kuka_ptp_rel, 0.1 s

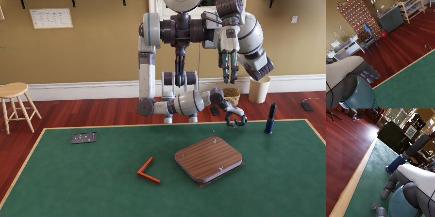R joints 52 7 -71 109 27 -68 -3, 423 314 778, 13 7 -99, 15 98 9, 8, tips 24 38 133, 26 78 135, 9 55 93. L joints 103 20 -34 91 40 -115 36, 810 109 1339, 0 0 -100, -100 0 0, 119, tips 21 14 152, 30 -130 154, 6 -130 154. Torso joints 476. Base. Camera 1793 -144 1795, -85 0 -53, 2 100 -3

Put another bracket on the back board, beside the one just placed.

R: PTP_REL {A1 -0.19, A2 0.04, A3 -0.12, A4 -0.18, A5 -0.18, A6 0.29, A7 -0.06}
R: GRIP(8.1)
